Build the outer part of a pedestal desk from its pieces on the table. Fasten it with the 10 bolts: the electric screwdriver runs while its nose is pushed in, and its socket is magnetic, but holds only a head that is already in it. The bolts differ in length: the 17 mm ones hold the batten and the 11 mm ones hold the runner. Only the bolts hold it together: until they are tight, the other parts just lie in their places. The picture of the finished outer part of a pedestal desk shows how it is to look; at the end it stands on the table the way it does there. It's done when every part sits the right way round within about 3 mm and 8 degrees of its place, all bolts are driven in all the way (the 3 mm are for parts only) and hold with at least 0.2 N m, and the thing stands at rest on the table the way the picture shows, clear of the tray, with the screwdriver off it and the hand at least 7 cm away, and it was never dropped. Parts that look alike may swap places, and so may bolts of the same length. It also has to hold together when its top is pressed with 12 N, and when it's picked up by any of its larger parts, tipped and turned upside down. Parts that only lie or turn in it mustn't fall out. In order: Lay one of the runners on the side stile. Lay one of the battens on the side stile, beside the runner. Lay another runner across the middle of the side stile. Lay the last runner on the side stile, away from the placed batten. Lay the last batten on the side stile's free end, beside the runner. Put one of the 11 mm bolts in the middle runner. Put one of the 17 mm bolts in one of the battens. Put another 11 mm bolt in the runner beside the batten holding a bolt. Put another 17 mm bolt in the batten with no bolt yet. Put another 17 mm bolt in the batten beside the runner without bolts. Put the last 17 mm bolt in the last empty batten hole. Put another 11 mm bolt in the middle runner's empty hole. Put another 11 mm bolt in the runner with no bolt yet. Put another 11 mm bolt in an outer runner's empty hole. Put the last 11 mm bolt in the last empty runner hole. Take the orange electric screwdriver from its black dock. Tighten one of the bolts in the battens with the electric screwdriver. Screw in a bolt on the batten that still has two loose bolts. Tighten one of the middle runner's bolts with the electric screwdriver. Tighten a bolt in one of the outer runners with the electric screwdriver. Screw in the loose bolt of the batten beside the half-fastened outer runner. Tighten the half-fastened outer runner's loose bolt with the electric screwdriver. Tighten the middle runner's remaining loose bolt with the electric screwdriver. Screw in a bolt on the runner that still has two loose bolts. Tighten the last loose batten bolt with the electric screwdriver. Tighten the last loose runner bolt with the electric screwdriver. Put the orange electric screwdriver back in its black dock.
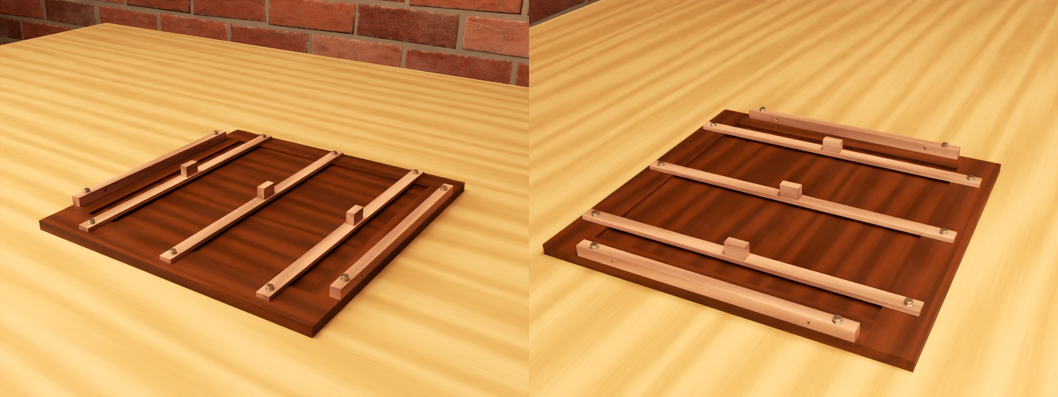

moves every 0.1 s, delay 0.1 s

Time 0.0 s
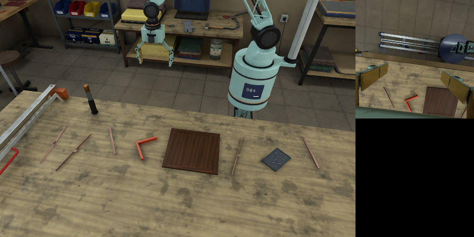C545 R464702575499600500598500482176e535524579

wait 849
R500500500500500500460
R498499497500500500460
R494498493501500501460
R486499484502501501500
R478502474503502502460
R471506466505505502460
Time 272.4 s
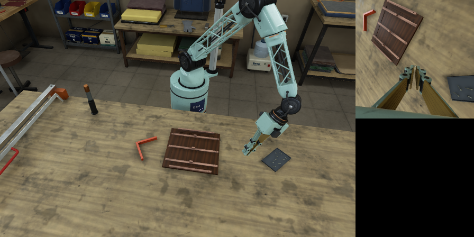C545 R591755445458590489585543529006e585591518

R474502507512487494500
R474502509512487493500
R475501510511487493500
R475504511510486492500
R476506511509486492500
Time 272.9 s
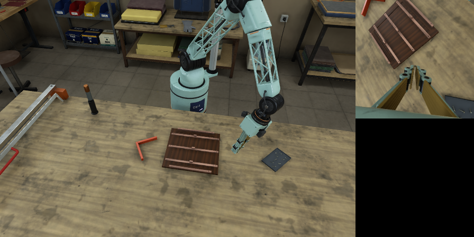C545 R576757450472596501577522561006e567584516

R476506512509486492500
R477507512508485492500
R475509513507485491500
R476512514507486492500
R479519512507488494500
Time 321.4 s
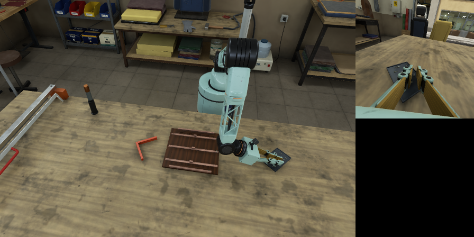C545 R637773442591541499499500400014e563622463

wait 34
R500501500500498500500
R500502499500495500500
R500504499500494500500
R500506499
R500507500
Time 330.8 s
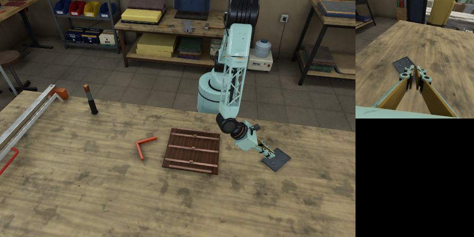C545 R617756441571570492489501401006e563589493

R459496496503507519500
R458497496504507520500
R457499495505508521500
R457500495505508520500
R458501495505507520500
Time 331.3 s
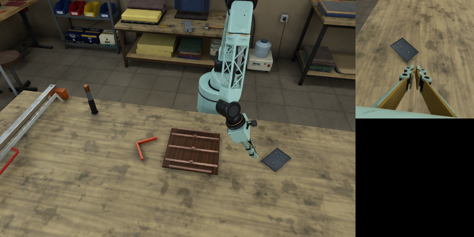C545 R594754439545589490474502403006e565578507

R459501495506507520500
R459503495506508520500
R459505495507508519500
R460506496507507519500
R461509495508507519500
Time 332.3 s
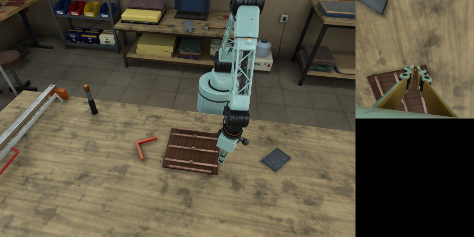C545 R556765435492599509449504414006e569586496

R496516500
R499508500
hold
hold
hold
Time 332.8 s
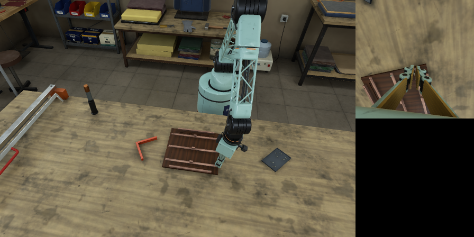C545 R555769435488599510449503414006e570588492

hold
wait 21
R500501500
R500502500
R500503500
R500504500
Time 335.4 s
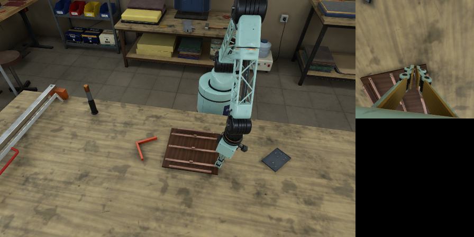C545 R555770435488599510449503414006e570589492

R500505500
R500506500
R500506500
R499504500
R499502500
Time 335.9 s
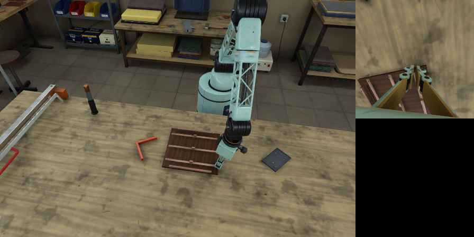C545 R555773435488599510449503414006e570591490

R500503500
hold
hold
hold
hold
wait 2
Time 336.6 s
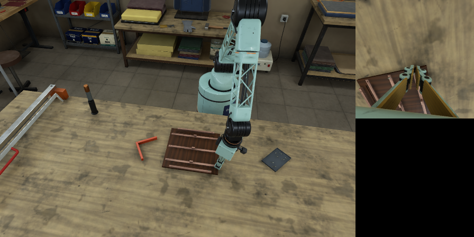C545 R555774435488599510449503414006e570591490

hold
hold
hold
hold
hold
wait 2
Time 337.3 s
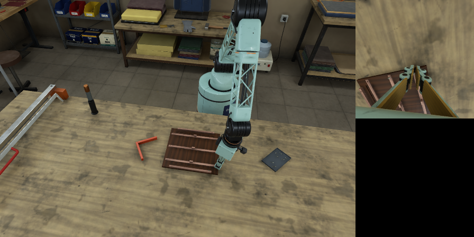C545 R555774435488599510449503414006e570591490

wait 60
R500501500
hold
hold
hold
hold
hold
hold
hold
hold
hold
hold
hold
hold
hold
R500500500
R500500500500500500507
hold
hold
hold
R500499500
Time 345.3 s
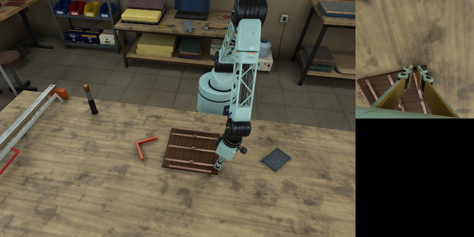C545 R555774435488599510449503414014e570591490

R500495500
R501489500
R505479500501499501500
R511472499502497504500
R524472498504495509500
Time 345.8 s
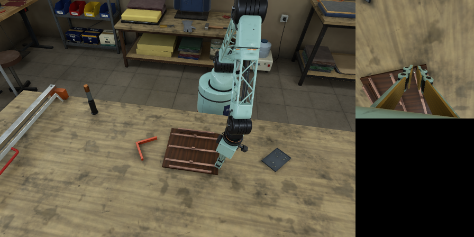C545 R556767435487599511450502414014e573587495

R535477498506493512500
R543485499508491515500
R546489499507491516500
R549494500507491516500
R550496502506491516500
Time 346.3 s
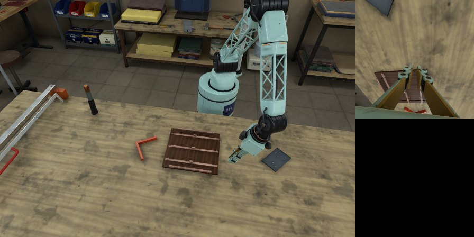C545 R576757434463591516462501407014e599589493

R553499502505491516500
R554500502505491516500
R554502502505491516500
R552505502504491516500
R550507502503490516500
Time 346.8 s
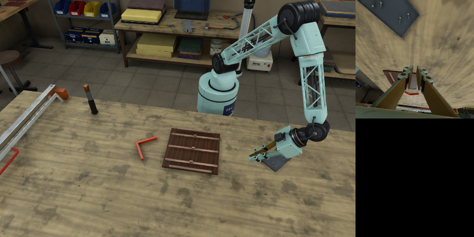C545 R604756435436575515478501402014e631602490

R549508503502490516500
R549510503502491517500
R546514503501491517500
R540521502501491515500
R532525503500492513500
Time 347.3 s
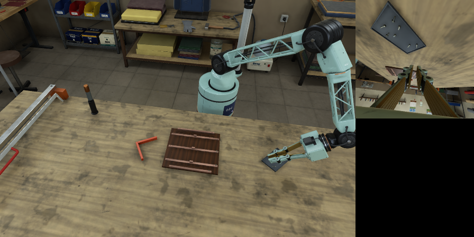C545 R628760436417556506493500400014e656619489

R520525502500495509500
R509522501500497505500
R502516499
R500511500
R500504500
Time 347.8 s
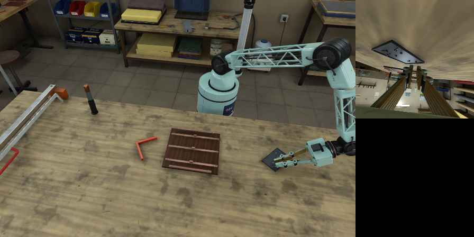C545 R637772437410543499501500400014e672637487

hold
hold
hold
hold
hold
hold
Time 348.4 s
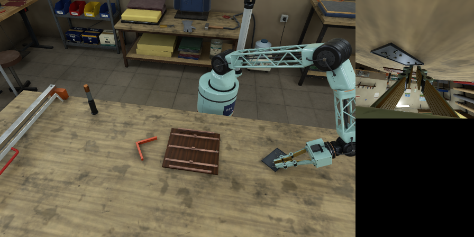C545 R637773437410544499501500400014e671637487

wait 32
R500501500
R499502500
R499503500
R499504500
R500504500
R500504500
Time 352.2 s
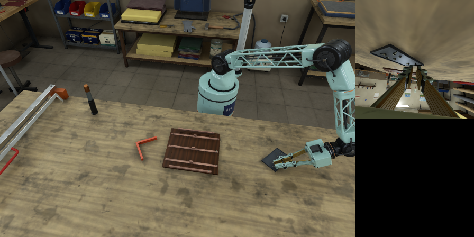C545 R637774437410544499501500400014e672638487

hold
R500501500500500500494
hold
hold
hold
hold
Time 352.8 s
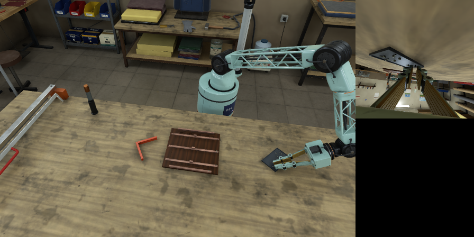C545 R637775437410544499501500400014e672639486

hold
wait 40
R500499500
R499495500
R499489500
R496478502501498498500
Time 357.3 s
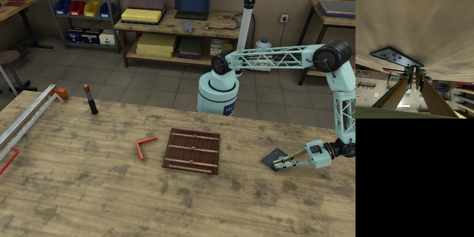C545 R637774437410544499501500400006e672638487

R492469505504496495500
R484468510506493492500
R478474514508491489500
R475479517510490488500
R475483518510490488500
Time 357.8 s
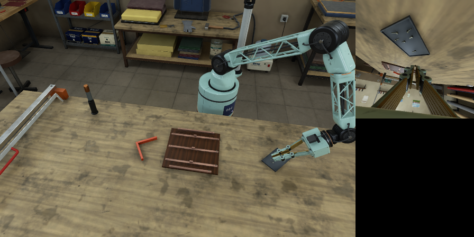C545 R629759442417555493515509401006e657610498

R473488519510490488500
R470490519511491487500
R469492519511491487500
R469493520510490487500
R469494520510490487500
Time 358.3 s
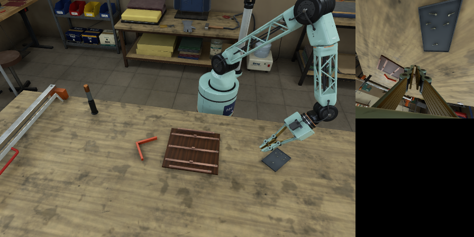C545 R613754452433573489538521410006e635587511

R468494519511490487500
R469496519511490488500
R468496521511491488500
R469498520510491488500
R468500519510490488500
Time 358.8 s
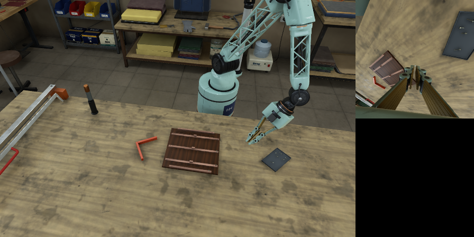C545 R596752463453588492560525424006e611572522

R469500519510490488500
R469500519511490488500
R471500519510490489500
R472501518509491490500
R473501518509491490500
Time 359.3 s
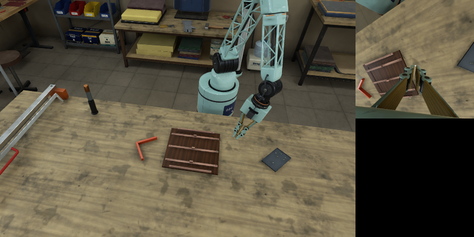C545 R582752472473596499577521440006e593567527

R473502518509491490500
R473504518509490490500
R474505518510490490500
R473506518510490490500
R473507517510489490500
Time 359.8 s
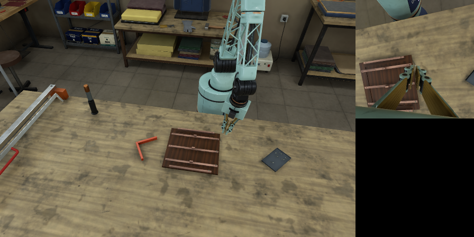C545 R566754482494599513591511460006e573566526

R473511518510489489500
R474515518510489490500
R478520515509491492500
R485524511507493495500
R492522506504496498500
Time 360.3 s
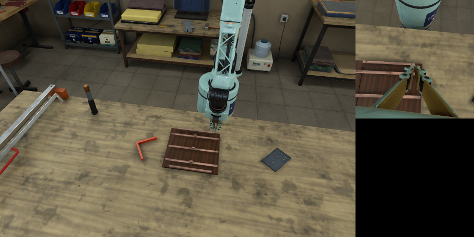C545 R553760491508596527597498477006e558573517

R498514503
R500507501
hold
hold
hold
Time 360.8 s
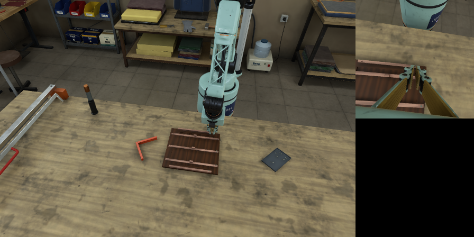C545 R551768492510595531598497480006e555578509

hold
hold
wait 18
R500501500
R501503500
R501506500
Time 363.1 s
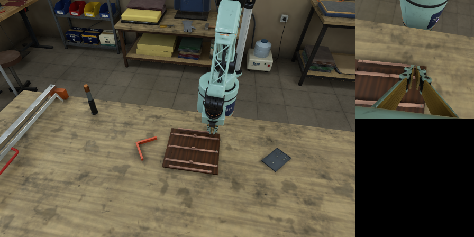C545 R551768492509595531598497480006e555578509

R500508500
R499510500
R500510500
R500510500
R500509500
